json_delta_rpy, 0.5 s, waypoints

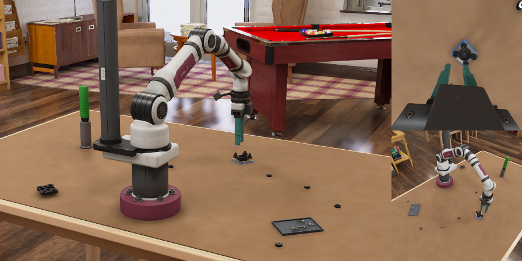R 511 -45 68, 1 0 -100, -99 -12 -1, 27. Camera -1351 -843 701, 85 44 -28, 46 -89 1

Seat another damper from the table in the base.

{"arm": {"position": {"x": -65.4, "y": 170.0, "z": 20.3}, "rotation": {"roll": 0.0, "pitch": 0.5, "yaw": 6.1}}}
